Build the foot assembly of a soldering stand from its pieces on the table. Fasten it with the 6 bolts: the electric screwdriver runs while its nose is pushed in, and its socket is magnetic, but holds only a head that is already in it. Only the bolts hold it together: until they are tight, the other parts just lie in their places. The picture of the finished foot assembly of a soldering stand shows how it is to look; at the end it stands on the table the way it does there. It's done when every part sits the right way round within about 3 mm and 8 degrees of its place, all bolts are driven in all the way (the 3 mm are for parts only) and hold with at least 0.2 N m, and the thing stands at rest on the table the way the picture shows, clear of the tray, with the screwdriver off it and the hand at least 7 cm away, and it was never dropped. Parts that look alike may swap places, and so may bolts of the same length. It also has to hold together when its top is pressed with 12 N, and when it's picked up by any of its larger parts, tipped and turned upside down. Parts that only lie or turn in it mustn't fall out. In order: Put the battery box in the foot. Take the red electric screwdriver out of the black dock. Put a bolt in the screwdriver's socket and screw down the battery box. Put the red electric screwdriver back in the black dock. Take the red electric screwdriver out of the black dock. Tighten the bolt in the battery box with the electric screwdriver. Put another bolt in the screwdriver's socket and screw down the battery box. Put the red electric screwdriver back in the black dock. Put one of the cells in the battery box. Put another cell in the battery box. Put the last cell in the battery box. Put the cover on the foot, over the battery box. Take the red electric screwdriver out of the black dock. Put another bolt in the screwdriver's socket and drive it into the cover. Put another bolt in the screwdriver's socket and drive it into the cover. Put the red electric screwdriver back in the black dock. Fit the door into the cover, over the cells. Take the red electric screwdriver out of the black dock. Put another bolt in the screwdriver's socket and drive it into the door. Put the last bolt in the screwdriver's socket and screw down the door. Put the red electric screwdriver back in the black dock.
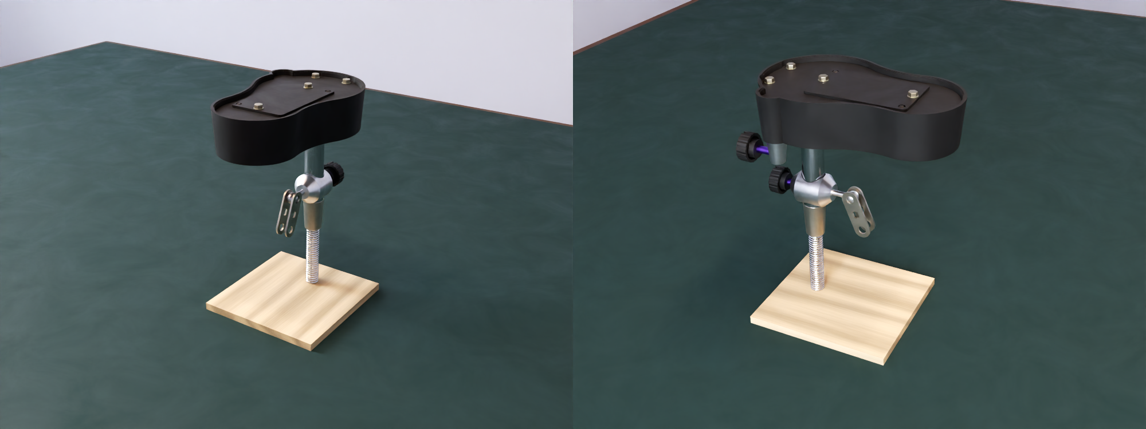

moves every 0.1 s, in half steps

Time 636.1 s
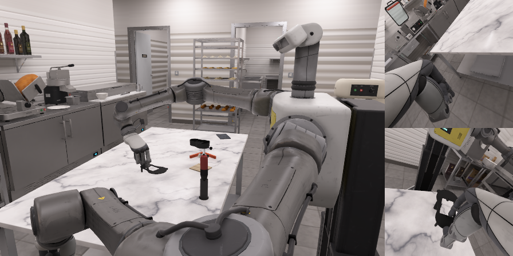C514 R451617517512599504560496420015t516529622i518572623m507548570r489546562e507539550 L431624379499600502562502422000t522453587i519449634m507453580r489457571e514558305

Rt500504499
Rt500504499 B500497500
Rt500504499 B500490500
Rt500504499 B500481500
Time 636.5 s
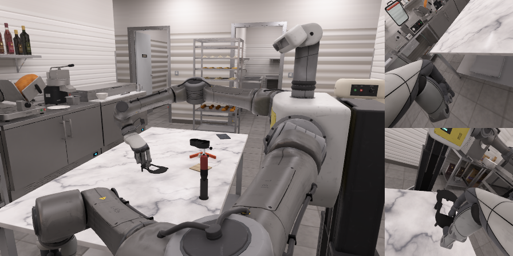C514 R452616519512599505560497420015t516529622i518572623m507548570r489546562e508539552 L432624381499600502562502422000t522453587i519449634m507453580r489457571e514558306

Rt500504499 B501472500
R505500509t500504499 B501464500
Rt500504499 B501457501
Rt500504499 B501450501
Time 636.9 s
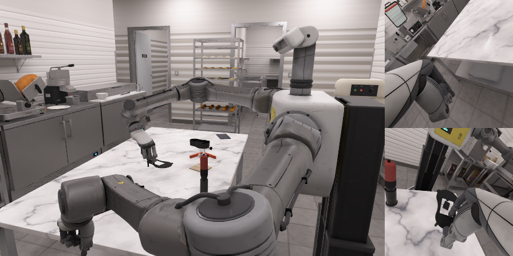C514 R456617536512599504560496420015t516529622i518572623m507548570r489546562e512540566 L436624397499600502562502422000t522453587i519449634m507453580r489457571e518559320

Rt500504499 B501444500
Rt500504499 B501438500
Rt500504499 B501434500
Rt500504499 B501430500
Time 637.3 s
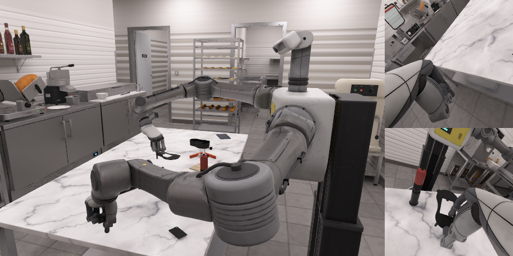C514 R463617561512599504560496420015t516529622i518572623m507548570r489546562e518540590 L443624423499600502562502422000t522453587i519449634m507453580r489457571e525558345

Rt500504499 B501429500
Rt500504498 B501427501
Rt500504498 B501427501
Rt500504499 B501428500
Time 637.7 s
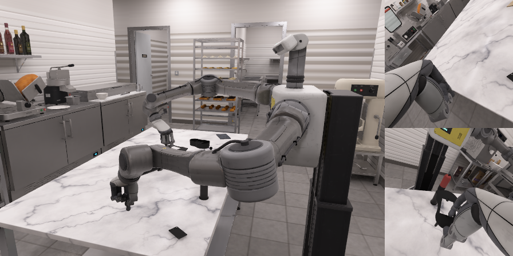C514 R471617590512599504560496420016t516528621i518572623m507548570r489546562e526540619 L451624452499600502562502422000t522453587i519449634m507453580r489457571e534558374

Rt500504499 B501430500
Rt500504499 B501433500
Rt500504499 B501438500
Rt500504499 B501443500
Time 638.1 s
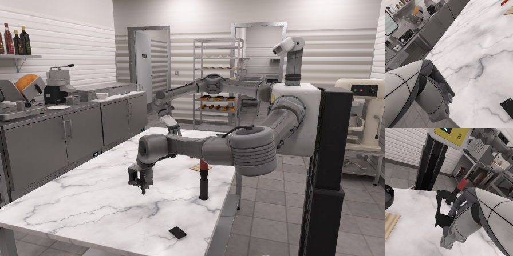C514 R478617617512599504560496420016t516528622i518572623m507548570r489546562e533540646 L459624478499600501562502422000t522453587i519449634m507453580r489457571e541558401

Rt500504499 B501449501
Rt500504499 B501456501
Rt500504499 B501464500
Rt500504499 B501471500
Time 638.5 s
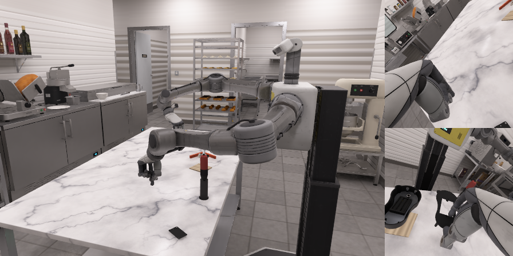C514 R483617634512599504560496420016t516528622i518572623m507548570r489546562e538540664 L463624495499600501562502422000t522453587i519449634m507453580r489457571e546558419

Rt500504499 B501480500
Rt500504499 B500489500
Rt500504499
Rt500504499
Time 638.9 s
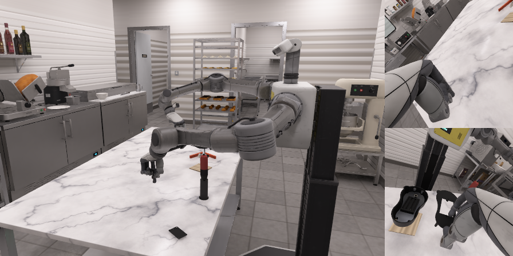C514 R484617638512599504560496420016t516528622i518572623m507548570r489546562e540540670 L464624499499600501563502422000t522453587i519449634m507453580r489457571e548558425

Rt500504499
Rt500504499
Rt500504499
Rt500504499
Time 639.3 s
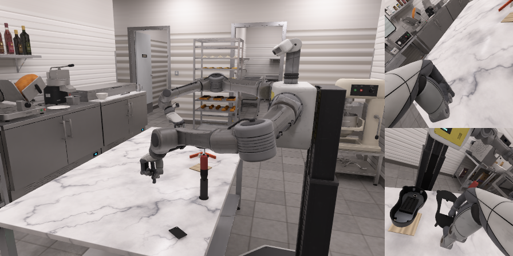C514 R483617637512599504560496420016t516528622i518572623m507548570r489546562e540540670 L464624499499600502563502422000t522453587i519449634m507453580r489457571e548558425

Rt500504499
Rt500504499
Rt500504499
Rt500504499
Rt500504499
